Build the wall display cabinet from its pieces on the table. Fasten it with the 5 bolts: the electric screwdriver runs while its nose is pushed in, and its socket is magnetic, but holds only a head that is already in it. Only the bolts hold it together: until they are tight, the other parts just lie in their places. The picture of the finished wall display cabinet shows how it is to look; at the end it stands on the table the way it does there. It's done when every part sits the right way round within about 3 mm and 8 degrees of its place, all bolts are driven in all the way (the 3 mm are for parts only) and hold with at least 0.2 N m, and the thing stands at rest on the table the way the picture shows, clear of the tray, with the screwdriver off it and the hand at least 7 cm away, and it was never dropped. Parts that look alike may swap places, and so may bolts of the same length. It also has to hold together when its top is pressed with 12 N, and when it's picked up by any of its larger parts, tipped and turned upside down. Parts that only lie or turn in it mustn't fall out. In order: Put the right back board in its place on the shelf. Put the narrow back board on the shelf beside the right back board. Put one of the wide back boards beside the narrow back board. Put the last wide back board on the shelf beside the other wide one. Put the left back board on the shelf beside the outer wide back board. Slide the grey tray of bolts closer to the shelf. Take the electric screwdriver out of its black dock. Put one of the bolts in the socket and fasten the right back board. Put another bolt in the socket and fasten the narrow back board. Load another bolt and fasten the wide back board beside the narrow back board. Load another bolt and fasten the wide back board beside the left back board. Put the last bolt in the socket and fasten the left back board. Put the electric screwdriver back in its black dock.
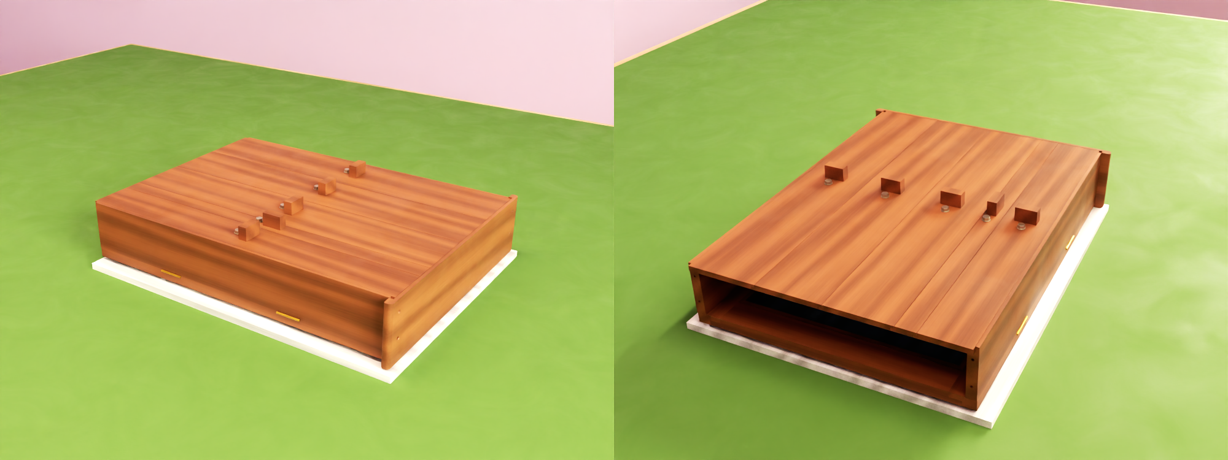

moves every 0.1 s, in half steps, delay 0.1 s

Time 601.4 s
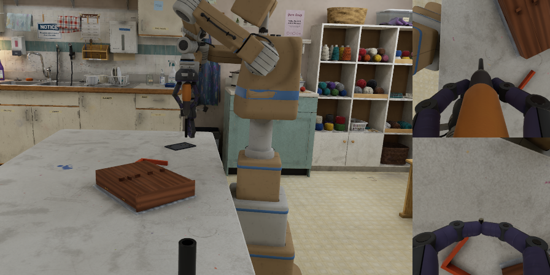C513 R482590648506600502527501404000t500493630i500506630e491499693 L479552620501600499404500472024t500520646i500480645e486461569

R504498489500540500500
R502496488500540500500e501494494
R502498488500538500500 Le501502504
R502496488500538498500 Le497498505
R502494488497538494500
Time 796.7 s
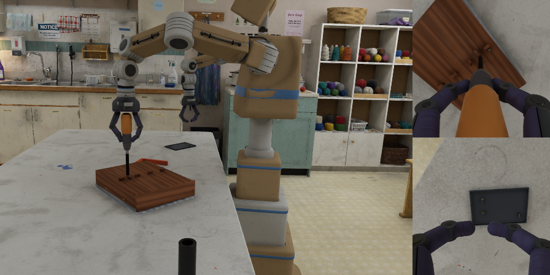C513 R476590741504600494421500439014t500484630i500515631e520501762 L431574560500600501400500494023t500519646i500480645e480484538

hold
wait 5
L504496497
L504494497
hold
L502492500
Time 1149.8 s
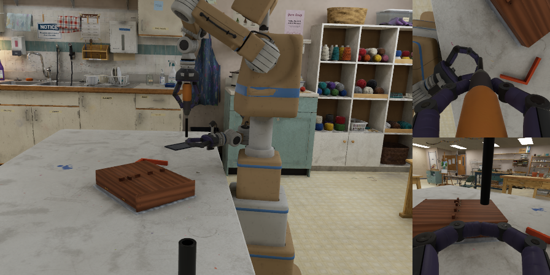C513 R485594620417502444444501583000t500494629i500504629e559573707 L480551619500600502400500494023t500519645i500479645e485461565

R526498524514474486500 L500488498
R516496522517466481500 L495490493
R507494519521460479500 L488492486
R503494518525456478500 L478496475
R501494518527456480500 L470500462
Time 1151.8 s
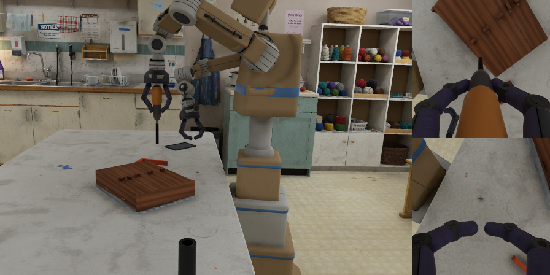C513 R486591641518590460409500459007t500488630i500511631e492517714 L453552590500600502400500494023t500519645i500479645e485465544

R502496516527456520500e488440433
R502498516523454521500t500498500i500502500 Le503498504
R502498516519452519500e498454450
R502496516512452514500t500499500i500501500e500456464
R503496520508448511500
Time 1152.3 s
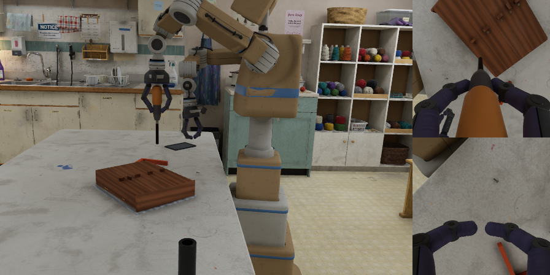C513 R485591644510599491436499423009t500487630i500513631e490504698 L453552589499600502400500494023t500519645i500479645e486465544

R501496520505448507500t500498500i500502500
R501498522503446504500
R501498520500444502500
R501498520500446500500
R501498520500446500500e502482498
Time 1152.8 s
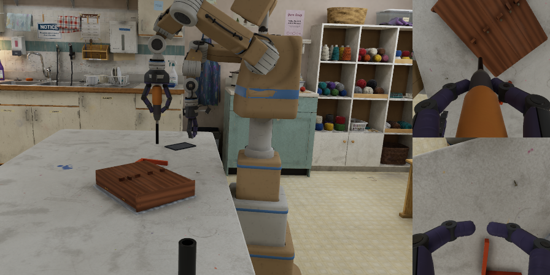C513 R484590649506600499481500402013t500485630i500515631e490498696 L453552590500600502400500494023t500519645i500479645e486465544

R499498520500446500500
R499498520500444500500
R501498520500444500500
R501496520500446500500
R501498520500446500500
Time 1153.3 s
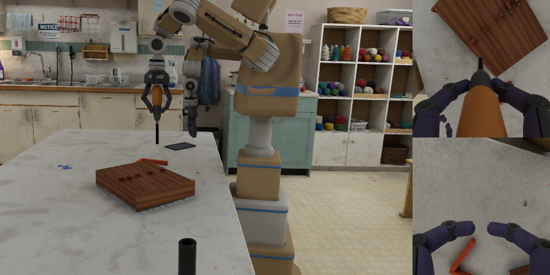C513 R484590652507600502531500405014t500484630i500515631e490493696 L453552590500600502400500494023t500519645i500479645e485464544

R501500520500446500500
R501500520500444500500
R501498520500444500500e504482497
R503496520500446500500
R503496520500444500500
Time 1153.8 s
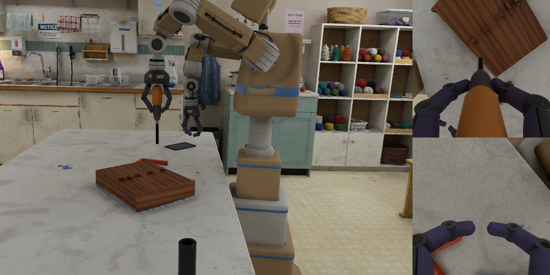C513 R484591656505600505573500432014t500484630i500515631e490490696 L453552590500600502400500494023t500519645i500479645e486464544

R503498520500446502500
R501500520500446502500
R501500520500446500500
R501500520500444500500
R501500520500444500500e502484502
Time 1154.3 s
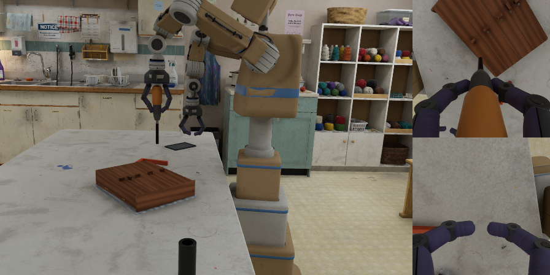C513 R485591661502600507597500476014t500484630i500515631e491486697 L453552590500600502400500494023t500519645i500479645e486465544

R504498516500444500500e501490504
R508498511500446500500e498504510
R511500504500446500500
R514502500500444500500
R516502496500446500500
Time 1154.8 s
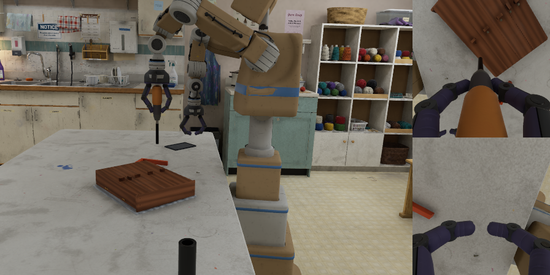C513 R487591664498600507596500526014t500484630i500515631e491484699 L453552590500600502400500494023t500519645i500479645e485464544

R519502493500446500500e500506498
R519502491500444500500e498514502
R519502491500444500500e495520507
R517500491500446500500 L502494502
R517500493500446500500
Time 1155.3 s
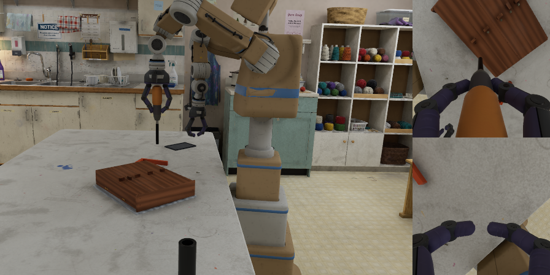C513 R492593662495600505571499570014t500484630i500515631e491486698 L454552590500600502400500494023t500519645i500479645e486465544

R517502493500446500500
R515502492498446500500
R517502491498444500500e499510504
R519502491500444500500e497520509
R517502493500450500500
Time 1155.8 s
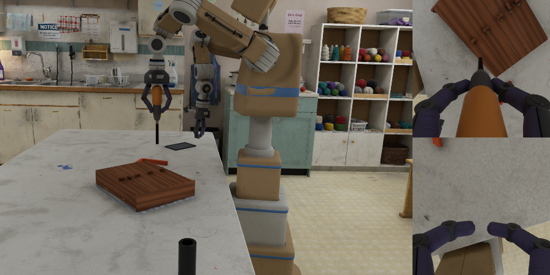C513 R496593661493600502528500596014t500484630i500515631e491487696 L453552589500600502400500494023t500519645i500479645e486465544

R512500496500462500500
R508500497500476500500
hold
hold
hold
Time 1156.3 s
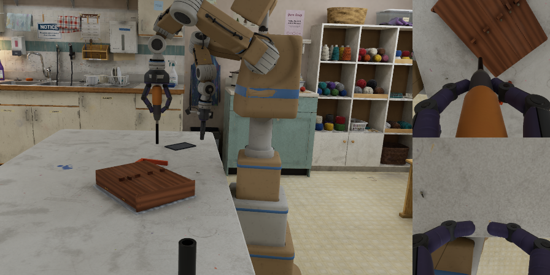C513 R498594660493600501499499600014t500484630i500515631e491489696 L453552589499600502400500494023t500519645i500479645e486465544

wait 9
R503496504
R497492523
R491486546
R488488567
R485492575e503504587
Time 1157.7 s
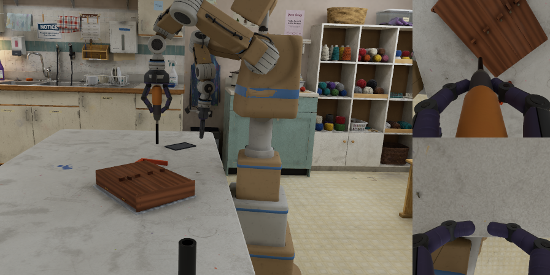C513 R498593663493600501499499600014t500484630i500515631e491487701 L453552589500600502400500494023t500519645i500479645e486465544

R488496554
R497498523
R503498504
hold
hold
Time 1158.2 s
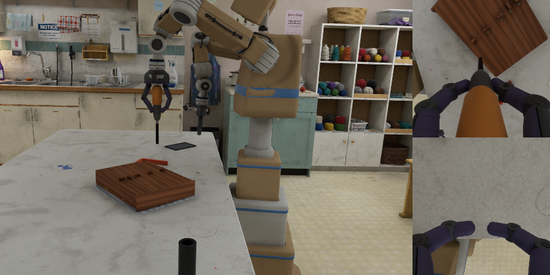C513 R495592675494600500499500600014t500484630i500515631e491487713 L453552590500600502400500494023t500519645i500479645e486465544

hold
hold
hold
B500503504
B498514516
B496529531
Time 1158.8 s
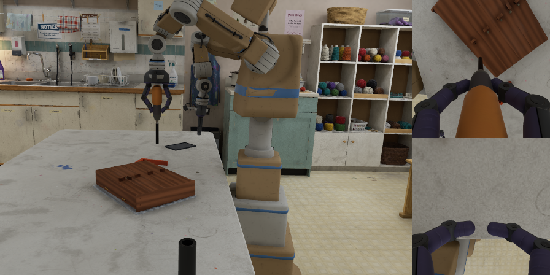C513 R494592675494600500498500600014t500484630i500515631e491487712 L454552589499600502400500494023t500519645i500479645e486465543

B495541543
B495545548
B495541545
B496529532
B498514516
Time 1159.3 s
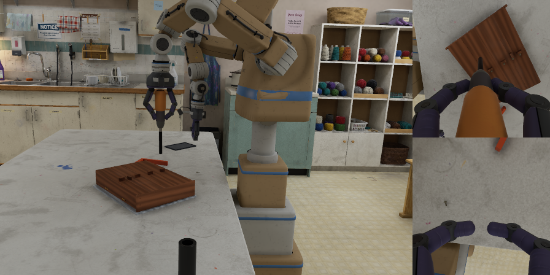C513 R490592643494600500484499599014t500484630i500515631e481487682 L462552553499600503402500479023t500519645i500479645e501465514

hold
hold
hold
hold
hold
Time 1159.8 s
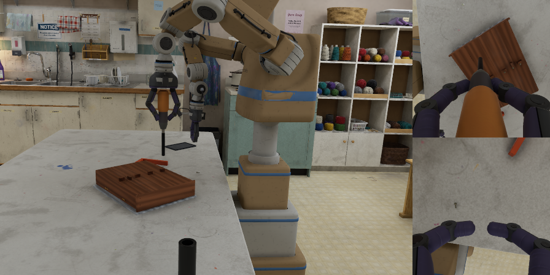C513 R490593640494600499481500598014t500484630i500515631e480487676 L464552549499600502403500477023t500519645i500479645e504465509

hold
hold
hold
hold
hold
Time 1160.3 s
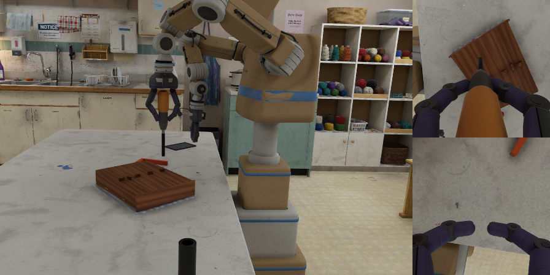C513 R490592639494600499481499598014t500484630i500515631e480487676 L464552548499600502403500477023t500519645i500479645e504465509

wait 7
R502500500
R510526484
R521560466
R524578456
R517576455e502590463
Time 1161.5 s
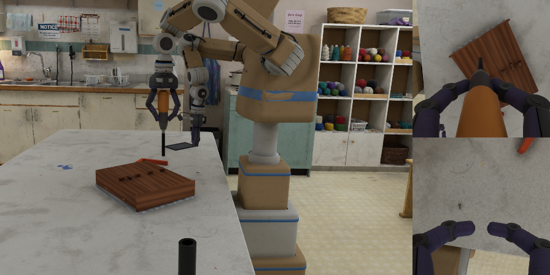C513 R492599636494600499481499598014t500484630i500515631e479493671 L464552548499600502403500477023t500519645i500479645e504465509

R516568459
R515558467
R513538480e508546487
hold
hold
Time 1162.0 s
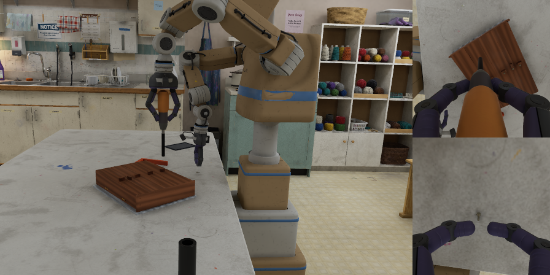C513 R495616626494600500481499598014t500484630i500515631e481512662 L464552548499600502403500477023t500519645i500479645e504465509

hold
R502498502498500500500
hold
hold
hold
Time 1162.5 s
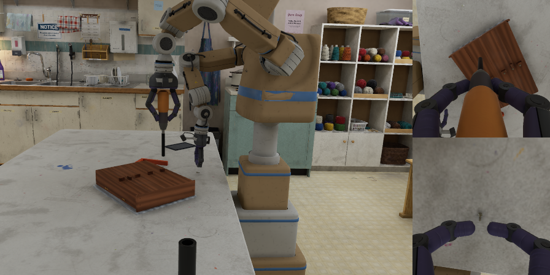C513 R495616626494600499481500598014t500484630i500515631e481513663 L464552548499600502403500477023t500519645i500479645e504465509

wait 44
R502508502
R504520501500498500500
R506526501e505528503
R506526501498498502500e506536511
R504518501498498502500
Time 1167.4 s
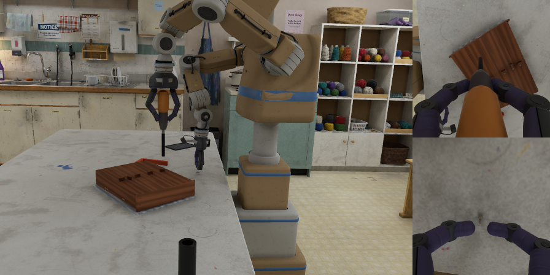C513 R496620626494600499480500598014t500484630i500515631e482516663 L464552548499600502403500477023t500519645i500479645e504465509

hold
hold
hold
R502498502500500500500
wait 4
R502500502
R500504502
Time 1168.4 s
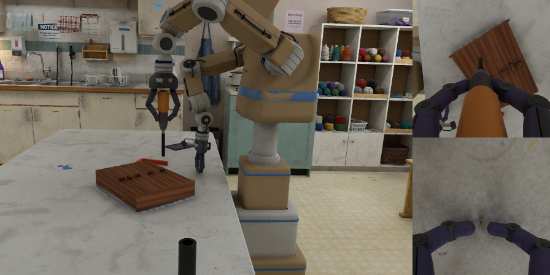C513 R496623626493600498479500598014t500484630i500515631e483520664 L464552548499600502403500477023t500519645i500479645e504465509

R502506502
R502506502
R502504502
R502504502
R502498502
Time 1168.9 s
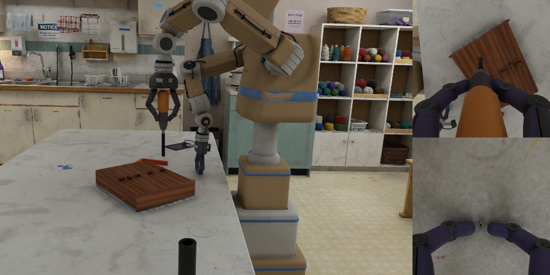C513 R496624626493600498479500598014t500485630i500515630e483521664 L464552548499600502403500477023t500519645i500479645e504465509

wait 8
Rt500500501
hold
hold
hold
hold
hold
hold
hold
Rt500499500
hold
hold
hold
hold
hold
hold
hold
Rt500500501
hold
hold
hold
hold
hold
hold
Li500540478
hold
hold
hold
Rt500499500
hold
hold
Rt500499501
hold
hold
hold
hold
R502498502
hold
hold
hold
hold
hold
hold
hold
Rt500505500i500495500
R502502502
